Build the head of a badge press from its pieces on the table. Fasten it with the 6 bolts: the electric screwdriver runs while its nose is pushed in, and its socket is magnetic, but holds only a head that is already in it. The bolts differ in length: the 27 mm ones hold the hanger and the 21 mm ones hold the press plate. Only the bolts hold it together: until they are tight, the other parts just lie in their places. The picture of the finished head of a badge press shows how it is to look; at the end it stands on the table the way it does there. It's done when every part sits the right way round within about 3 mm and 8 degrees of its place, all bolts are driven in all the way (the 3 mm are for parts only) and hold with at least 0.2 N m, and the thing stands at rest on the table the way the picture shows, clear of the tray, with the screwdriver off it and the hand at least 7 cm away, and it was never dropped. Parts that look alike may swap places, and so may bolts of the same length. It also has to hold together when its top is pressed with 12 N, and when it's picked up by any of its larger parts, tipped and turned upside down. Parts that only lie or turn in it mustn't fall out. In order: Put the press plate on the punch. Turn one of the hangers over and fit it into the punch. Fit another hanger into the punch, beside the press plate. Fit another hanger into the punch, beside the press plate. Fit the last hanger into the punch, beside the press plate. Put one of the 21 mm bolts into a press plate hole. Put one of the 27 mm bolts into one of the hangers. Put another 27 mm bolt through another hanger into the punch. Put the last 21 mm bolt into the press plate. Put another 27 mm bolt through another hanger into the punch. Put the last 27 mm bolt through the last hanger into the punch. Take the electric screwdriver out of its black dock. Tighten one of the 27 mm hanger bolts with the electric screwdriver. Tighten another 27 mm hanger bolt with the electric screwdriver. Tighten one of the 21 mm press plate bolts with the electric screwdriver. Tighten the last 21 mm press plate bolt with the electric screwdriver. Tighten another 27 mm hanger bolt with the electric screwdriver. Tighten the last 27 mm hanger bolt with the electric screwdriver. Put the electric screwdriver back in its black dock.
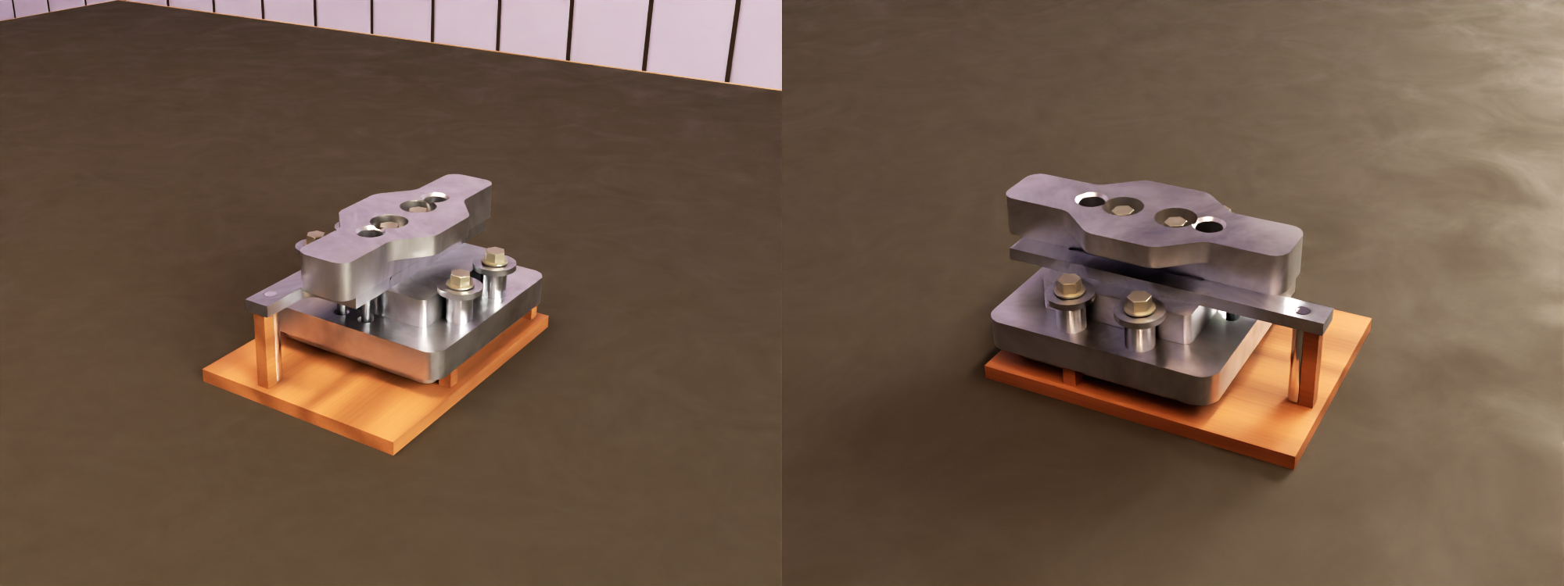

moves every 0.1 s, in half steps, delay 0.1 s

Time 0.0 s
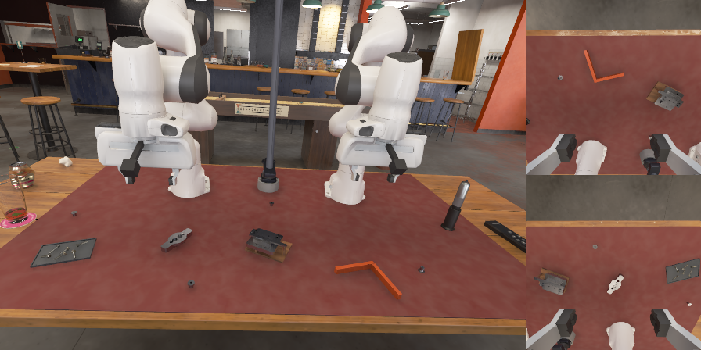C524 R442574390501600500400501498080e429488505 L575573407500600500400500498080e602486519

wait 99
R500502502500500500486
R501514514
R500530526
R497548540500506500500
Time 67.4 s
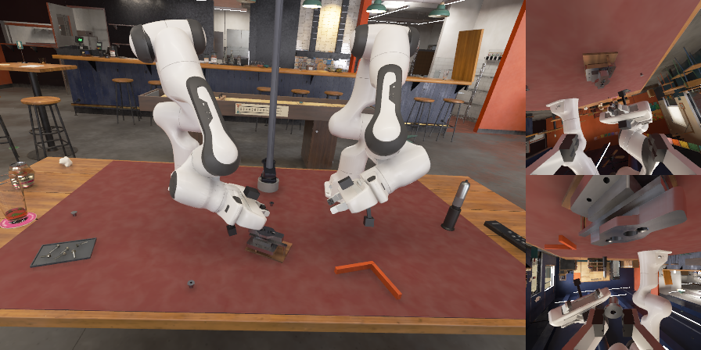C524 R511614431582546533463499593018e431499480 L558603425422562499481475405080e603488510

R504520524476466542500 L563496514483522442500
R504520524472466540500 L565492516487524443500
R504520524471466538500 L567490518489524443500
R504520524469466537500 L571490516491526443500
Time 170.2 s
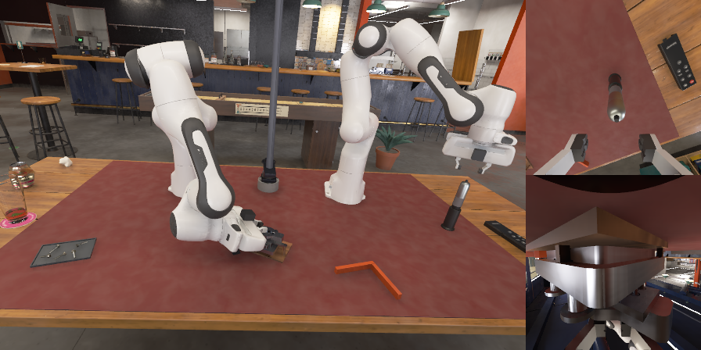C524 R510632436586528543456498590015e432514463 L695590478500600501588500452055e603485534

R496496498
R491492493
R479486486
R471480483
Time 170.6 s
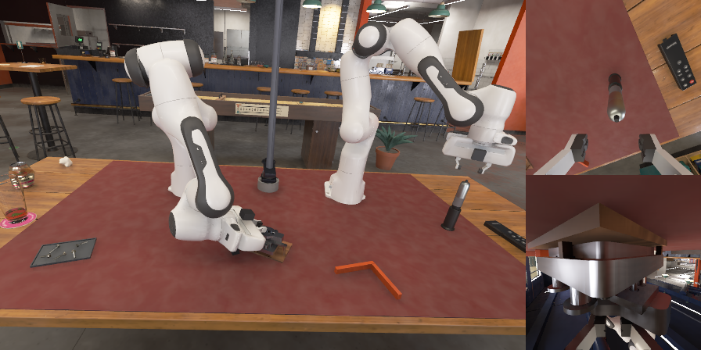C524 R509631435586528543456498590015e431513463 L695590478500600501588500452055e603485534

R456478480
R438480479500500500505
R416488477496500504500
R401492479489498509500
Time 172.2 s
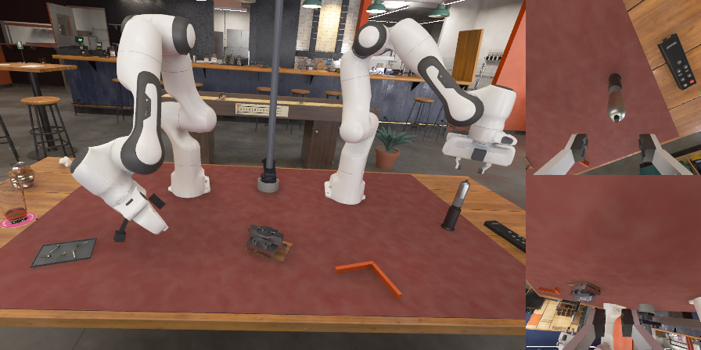C524 R432626421552583522442514580017e420495488 L695590478500600501588500452055e603485534

R393508481477490536500
R389510480477490536500
R387510480477490534500
R389512482479490532500
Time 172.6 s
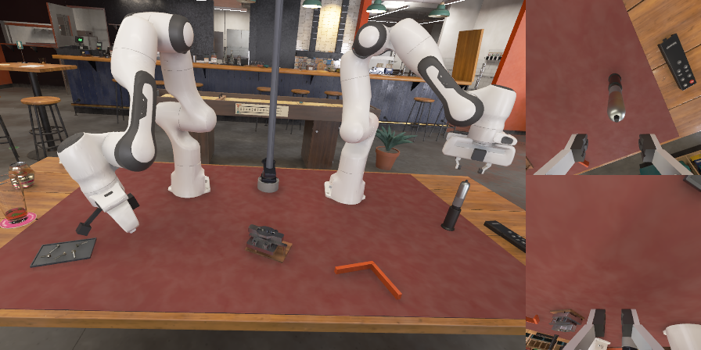C524 R405627416525597508432512573017e418494490 L695590478500600501588500452055e603485534

R391512485481490532500
R391512486483490531500
R391516485483492529500
R393522483486492527500
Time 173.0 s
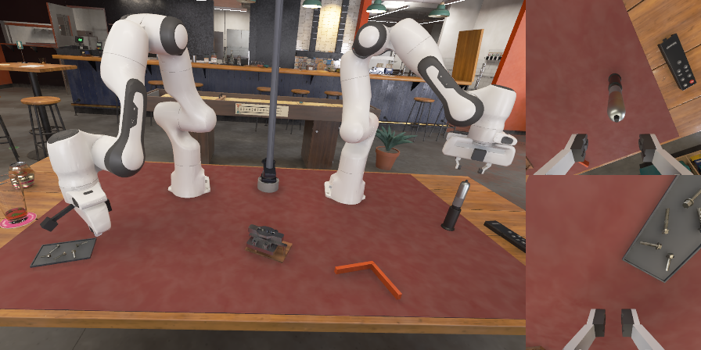C524 R381630413503600496425505566017e413496486 L695590478500600501588500452055e603485534

R403528484490494519500
R415528487
R441532491498500504500
R470538495
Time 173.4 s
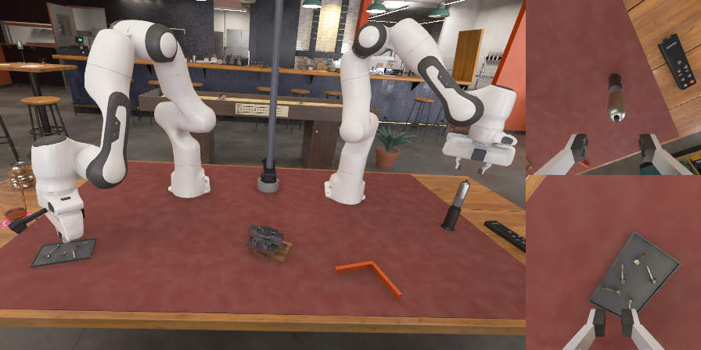C524 R362635410493599491423500563017e407502479 L695590478500600501588500452055e603485534

R492532499
hold
R500502498
hold
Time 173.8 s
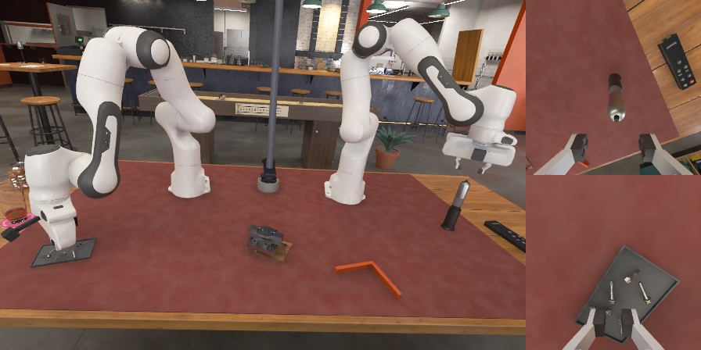C524 R359640410493599491423500564017e405505476 L694590478500600501588500452055e603485534

hold
hold
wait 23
R504506504
R509518511
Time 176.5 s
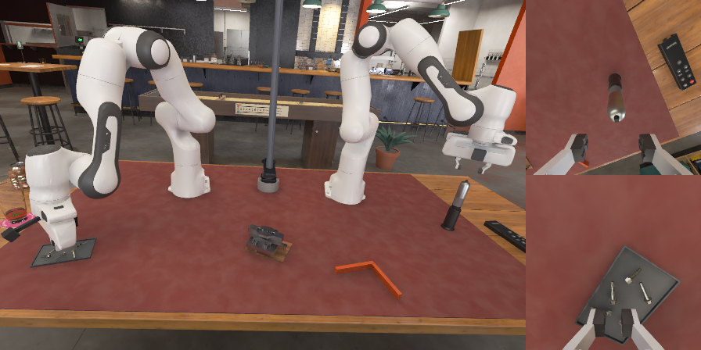C524 R360640410492599490423500563017e405505476 L695590478500600501588500452055e603485534

R511530513
R507530509500498500500
R504524504
R502518502
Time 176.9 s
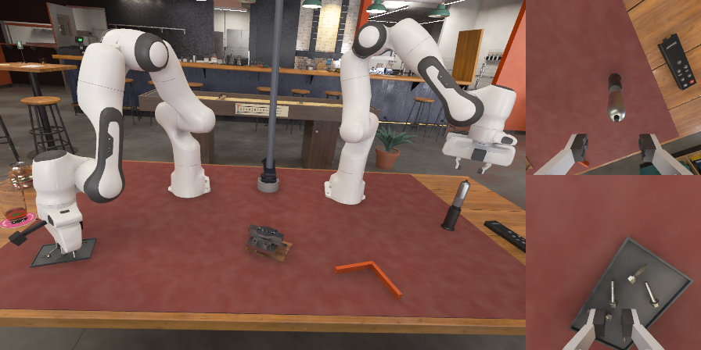C524 R361646412492599490422500563017e404508473 L695590478500600501588500452055e603485534

R500512500
R500510500
R500508500
R500506500
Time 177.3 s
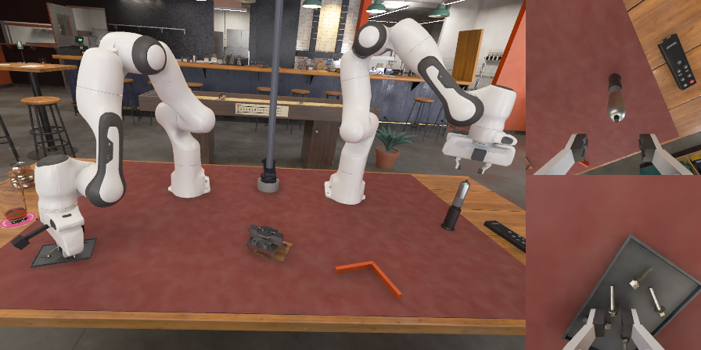C524 R362649412493599490422500563017e403509472 L695590478500600501588500452055e603485534

hold
hold
R500500500500500500490
hold
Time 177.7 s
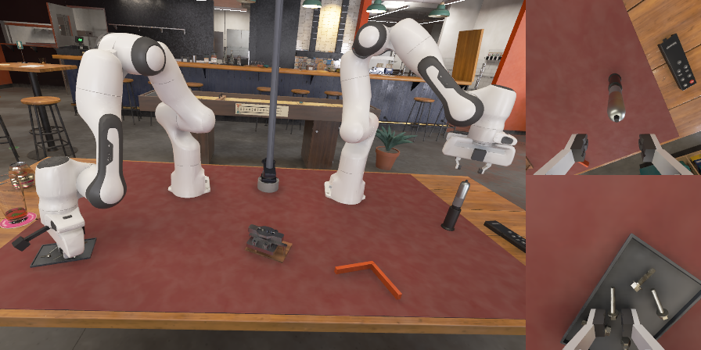C524 R362649412493599490422500563017e403510472 L695590478500600501588500452055e603485534

hold
hold
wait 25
R500496500
R500484500
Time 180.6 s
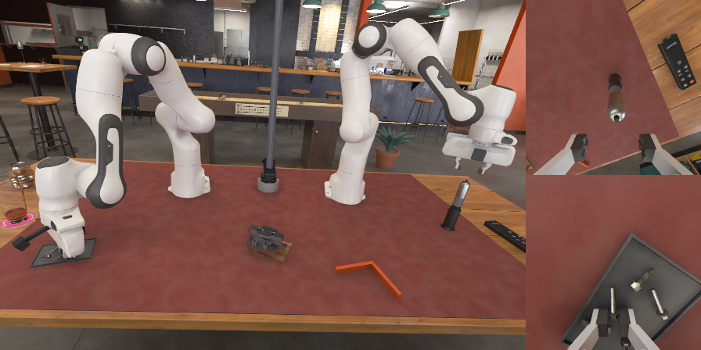C524 R362649412493599490422500563011e403509472 L695590478500600501588500452055e603485534

R506470499
R520456498
R542452502502500498500
R570454504506498497500
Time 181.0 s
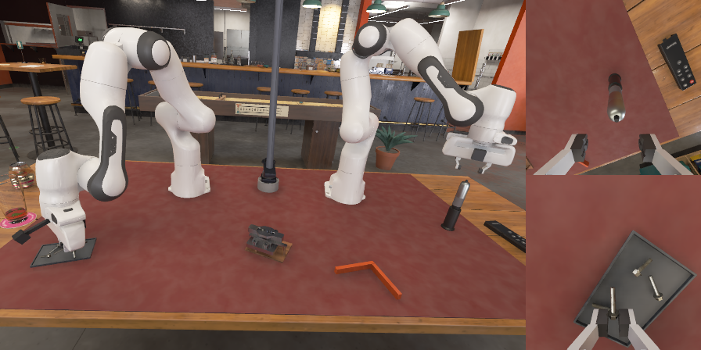C524 R365642412493599490422501563011e406506475 L695590478500600501588500452055e603485534

R592462508514498495500
R602470509523496492500
R602476509529494488500
R603484511531494485500
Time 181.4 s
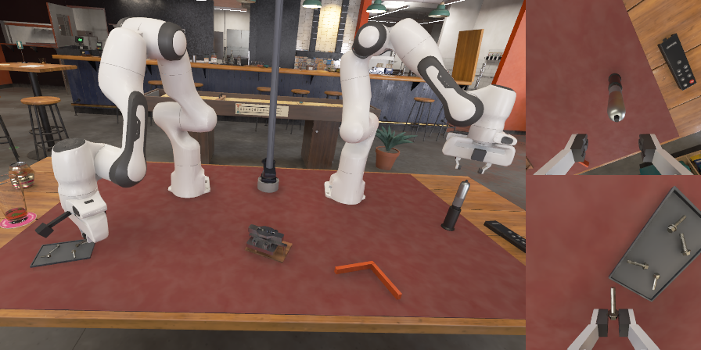C524 R384634413497600502421497561011e416498482 L694590478500600501588500452055e603485534

R608486509534494483500
R610488509536494481500
R610484508538494479500
R610484506538494479500
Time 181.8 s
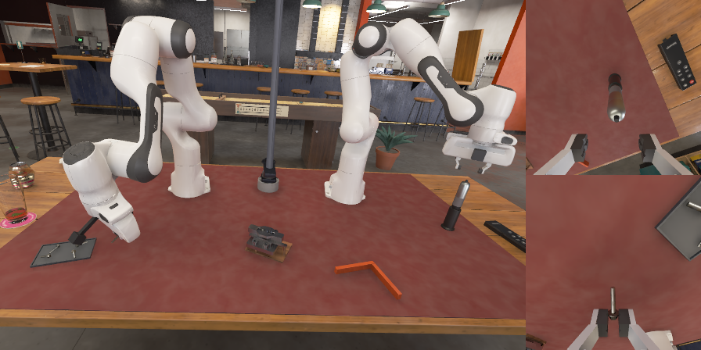C524 R409631416510595529417492556011e422497483 L695590478500600501588500452055e603485534

R612486506540494477500
R612488508540494477500
R610486506540494475500e508532457
R610484502538494475500
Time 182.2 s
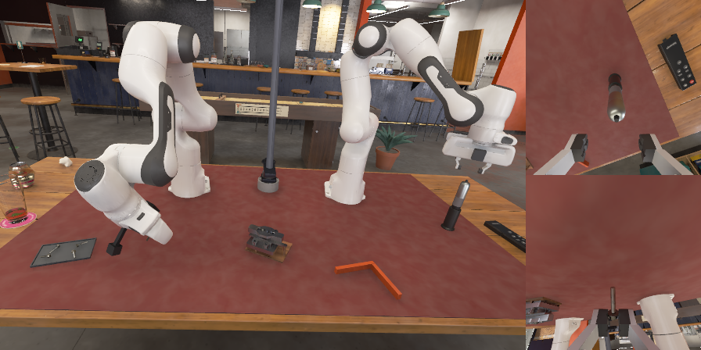C524 R430628417520583552414490550011e425500478 L695590478500600501588500452055e603485534

R610484500538496475500
R610488504538496475500
R608492507538496475500
R608494509536498477500
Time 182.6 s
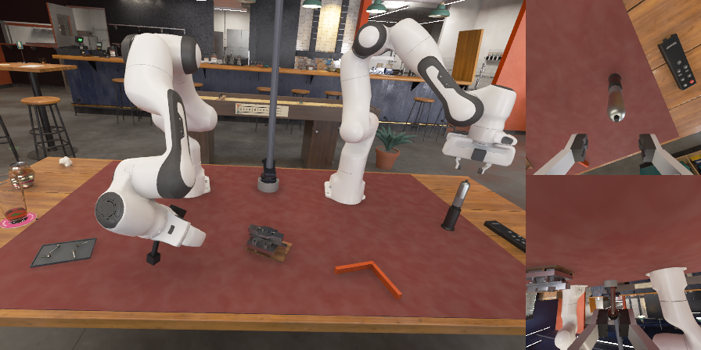C524 R456624418531559575410492543011e429511465 L694590478500600501588500452055e603485534

R608494507534498477500
R608494503532498479500
R608496501532500481500
R608498503528500480500
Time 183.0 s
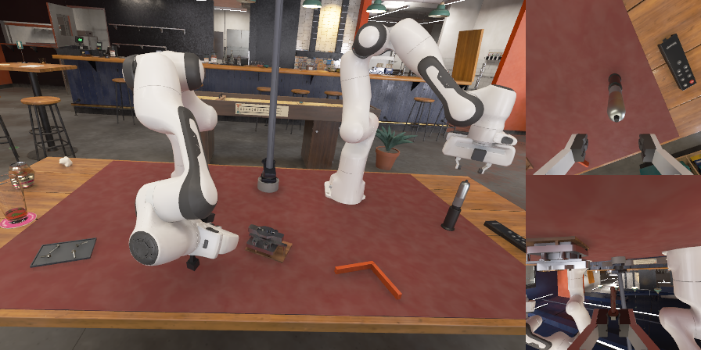C524 R479622419536536586409495540011e433523456 L695590478500600501588500452055e603485534

R602508505521500484500
R594516506513502491500
R574526506
R544532506
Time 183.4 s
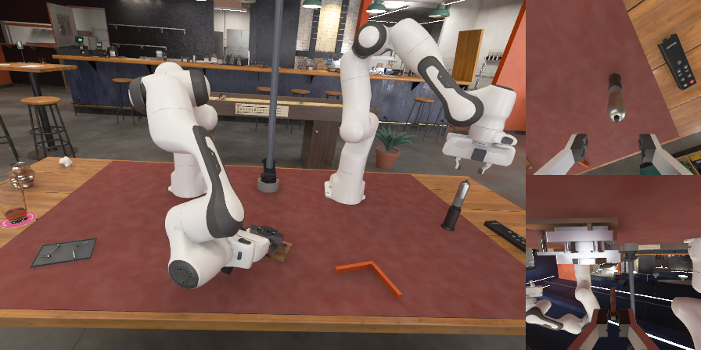C524 R496624421538524589408497539011e437532452 L694590478500600501588500452055e603485534

R520532502
R506520499
hold
hold
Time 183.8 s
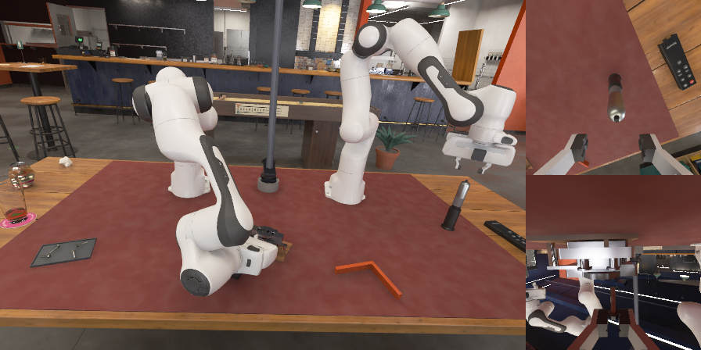C524 R501629421539524589408498540011e439537450 L695590478500600501588500452055e603485534

hold
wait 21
R500500504
R505502516
R510506527
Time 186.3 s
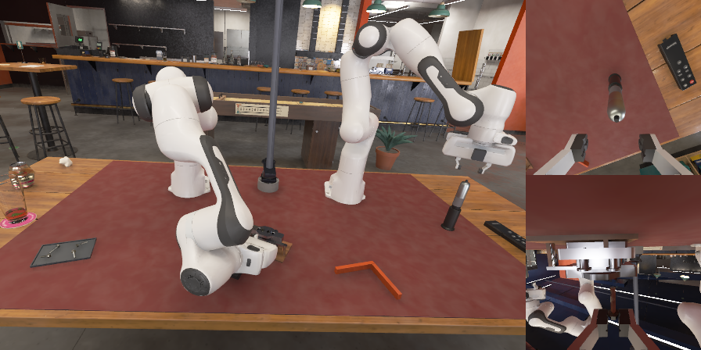C524 R501629422539524589409498540011e439536450 L695590478500600501588500452055e603485534

R511506533
R510508529
R507506517
R503506506
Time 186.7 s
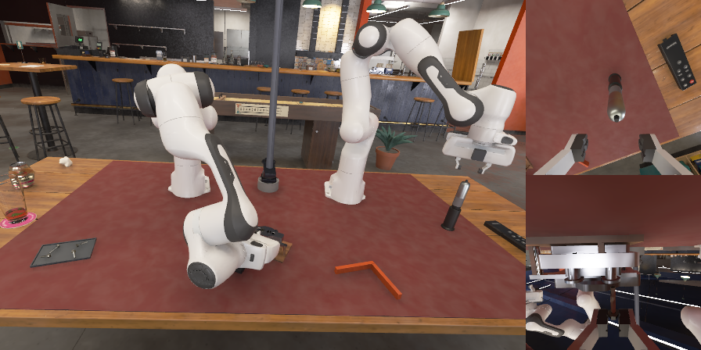C524 R503631428539524589409498540011e440533452 L695590478500600501588500452055e603485534

R500504500
R500504500
R500504500
hold
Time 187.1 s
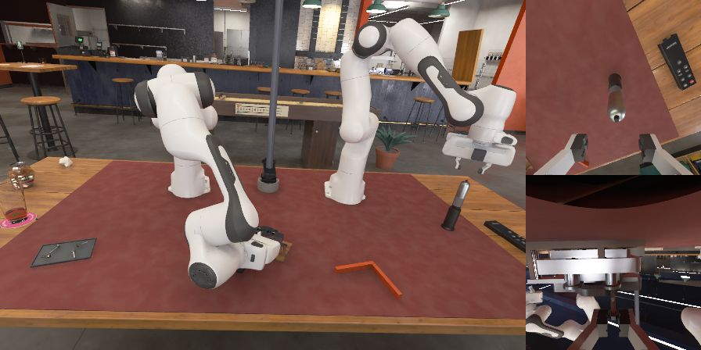C524 R503632428539524589409498540011e441534452 L695590478500600501588500452055e603485534

R500502498
hold
R502502498
hold
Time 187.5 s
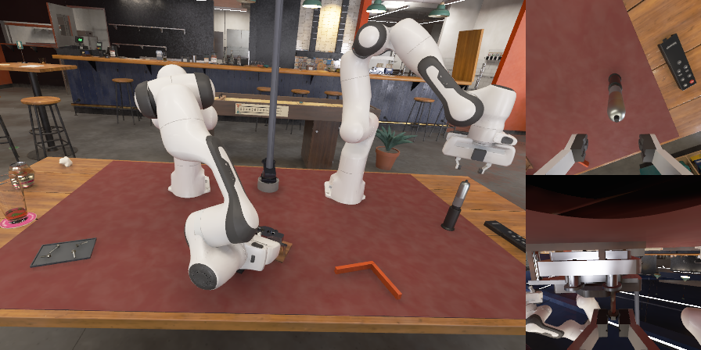C524 R503632428539524589409498540011e441534452 L695590478500600501588500452055e603485534

R500502502
hold
R498500500
hold
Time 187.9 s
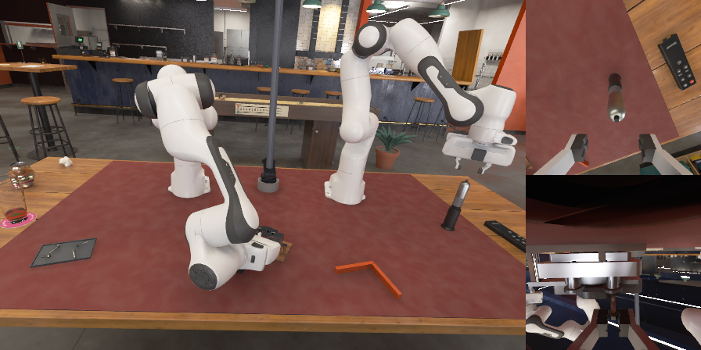C524 R503632428539524589409498540011e441534452 L695590478500600501588500452055e603485534

R498502500
R500502500
R500500500502500500500
hold
R500500500
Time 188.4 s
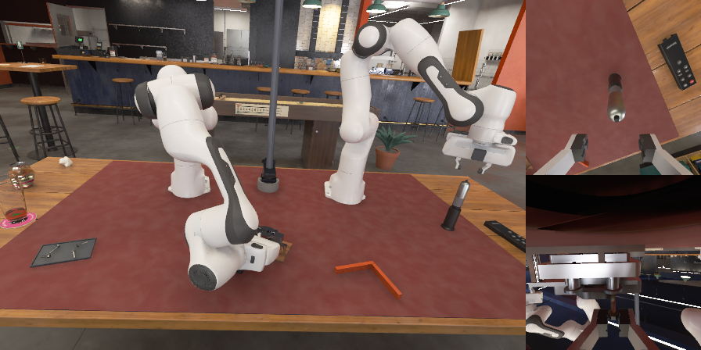C524 R503632428539524589409497540011e441535451 L695590478500600501588500452055e603485534

hold
hold
R500504500
R500508500
R500510500
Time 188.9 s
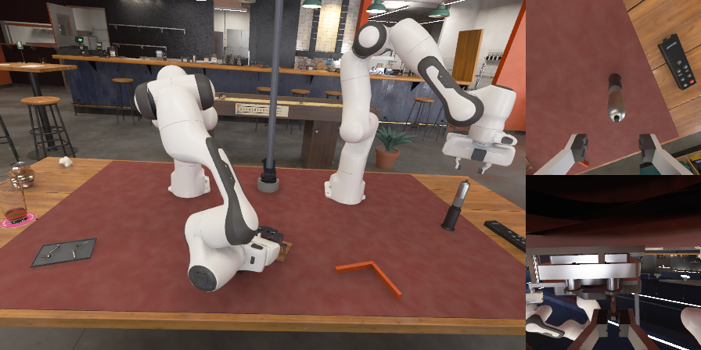C524 R503633428539523589409497540011e441535451 L695590478500600501588500452055e603485534

R502508500
R504504500
R506502501
R506502499
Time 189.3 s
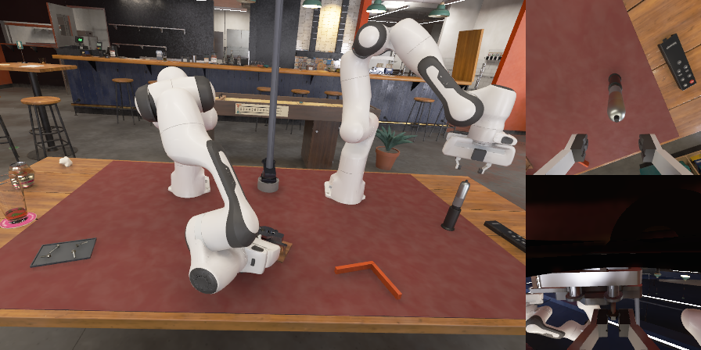C524 R503634428539523589409497540011e441536451 L695590478500600501588500452055e603485534

R504504500
R504506500
R504506500
R502506500
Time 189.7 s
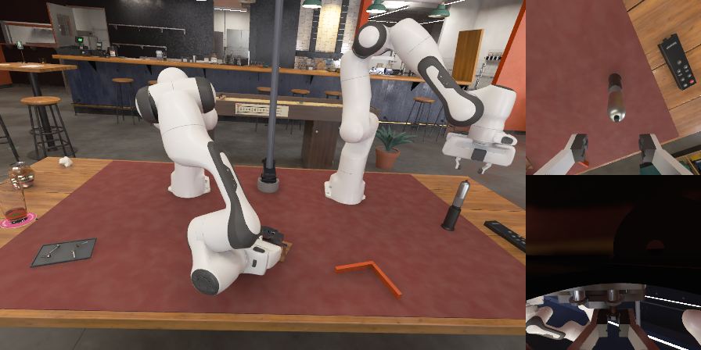C524 R504635428539523589408497540011e442537450 L695590478500600501588500452055e603485534

R500506500
hold
hold
hold
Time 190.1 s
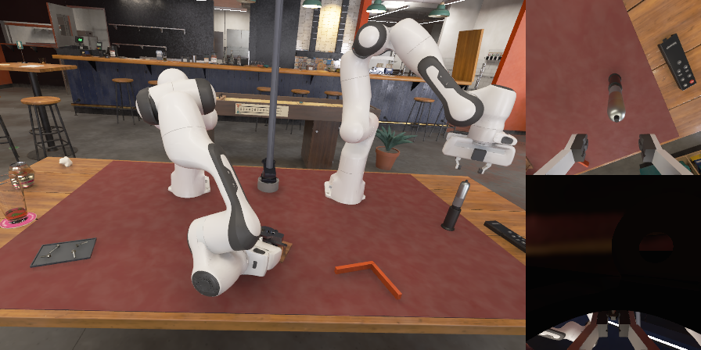C524 R504636428539523589409497540011e442538450 L695590478500600501588500452055e603485534

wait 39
R500500500500500500514
R500500500500500500504
hold
hold
hold
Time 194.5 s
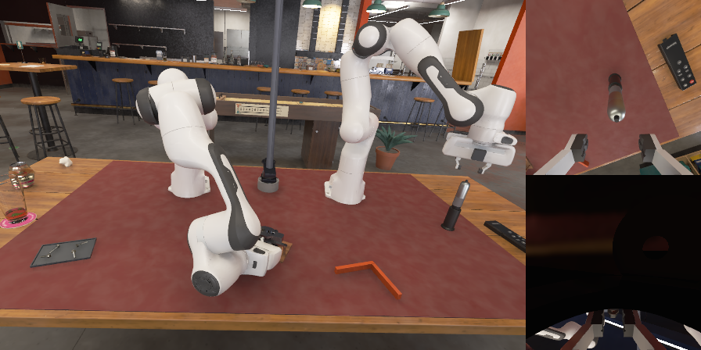C524 R504636428539523589409497540015e442538450 L695590478500600501588500452055e603485534

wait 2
R499496494
R495492486
R490486477
R484480471
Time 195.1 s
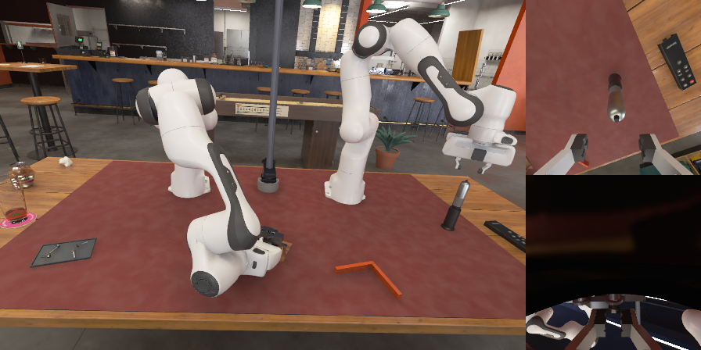C524 R504635426539523589408497540015e441538450 L695590478500600501588500452055e603485534

R467478469
R444482471500500500505
R420486475490498497500
R401488481477496492500
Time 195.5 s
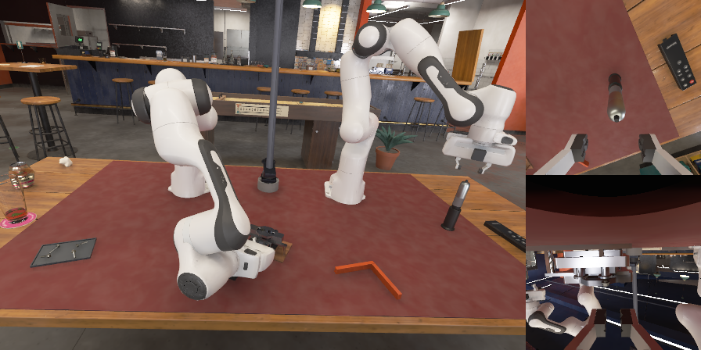C524 R495631420539524589408498540019e436536450 L695590478500600501588500452055e603485534

R393490485467494491497
R391496485463492491500
R393498489457490490500
R390498492453488490500
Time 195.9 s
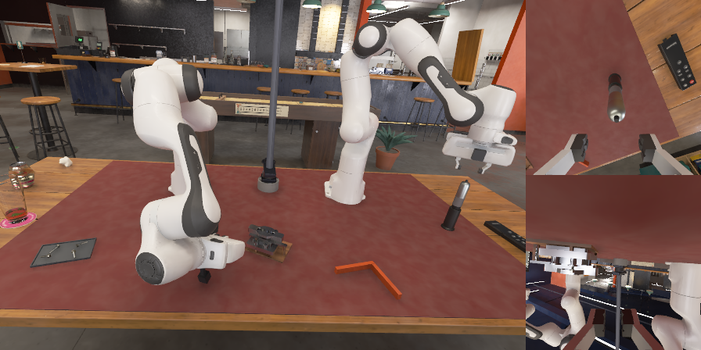C524 R472630416537543582407515535017e429523456 L695590478500600501588500452055e603485534

R390496496451484492500
R392496499450482494500
R392496499450480496500
R390500496448478495500
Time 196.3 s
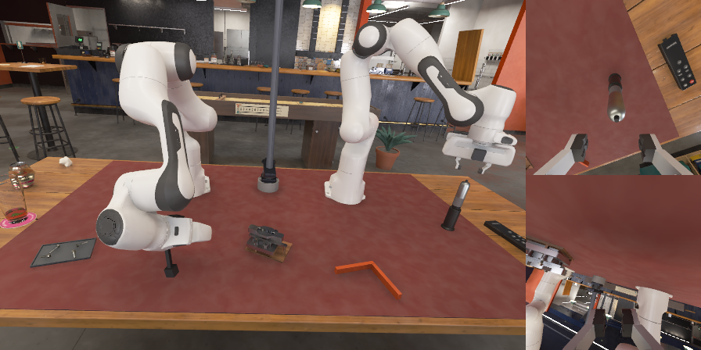C524 R452629416534564569406530518017e424512465 L695590478500600500588500452055e603485534

R392502495448476497500
R394502495448474499500
R396502495450474502500
R396500495451474504500
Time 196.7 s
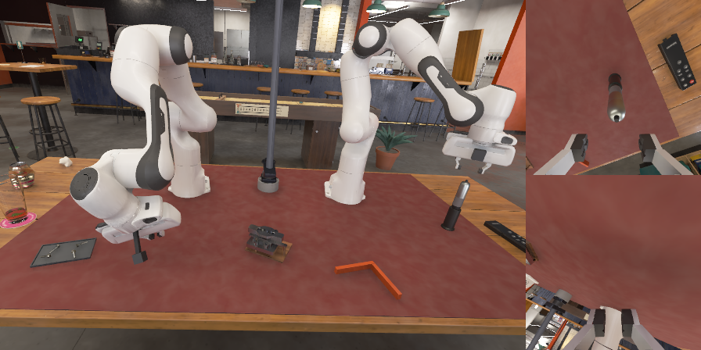C524 R428630415526585545407535489017e420502476 L695590478500600500588500452055e603485534

R394500495453474506500
R394502495455474506500
R394506497459474508500
R392510499461476511500
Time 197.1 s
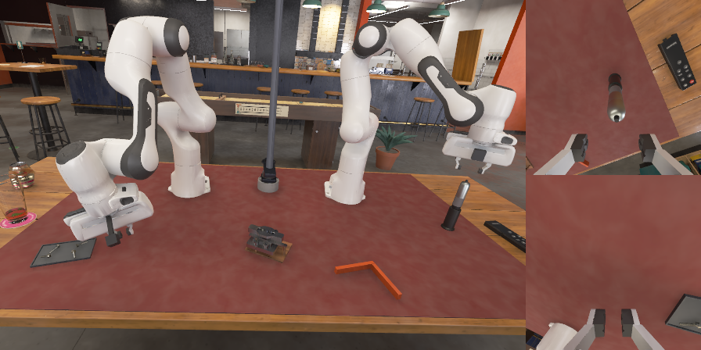C524 R402631414517597515412522457017e415496486 L695590478500600501588500452055e603485534

R392510499465478511500
R390510498469480509500
R396516497479486508500
R404528498490496505500
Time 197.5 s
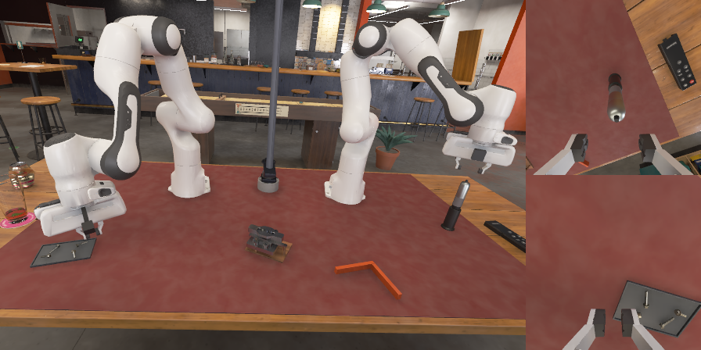C524 R379632413510599493420503440017e407498486 L695590478500600501588500452055e603485534

R434536496496500502500
R468538499
R494526497
R500512498
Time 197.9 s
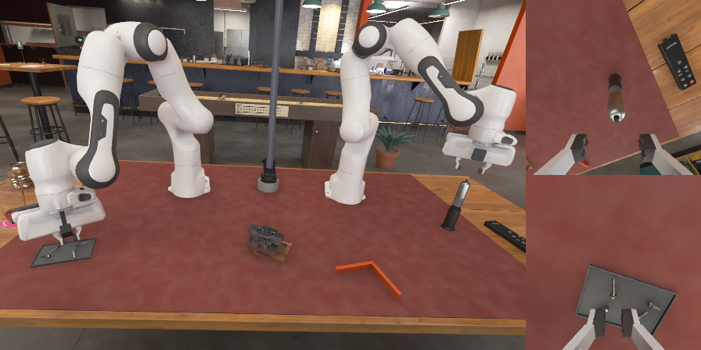C524 R367639413509599490421501439017e401503482 L695590478500600501588500452055e603485534

hold
hold
hold
hold
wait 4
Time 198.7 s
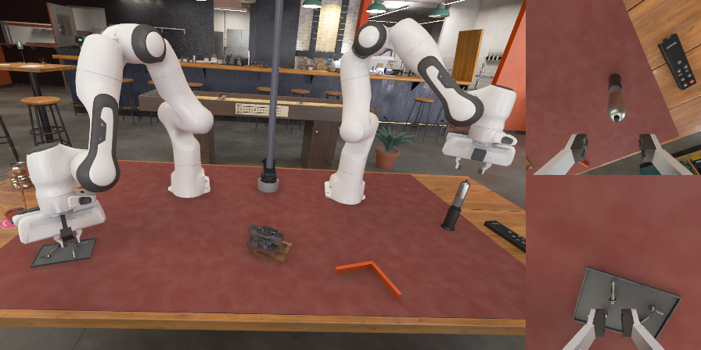C524 R367640413508599490421500439017e401503481 L694590478500600501588500452055e603485534

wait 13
R497508506
R491520513
R488530517
R491530511
R495524506
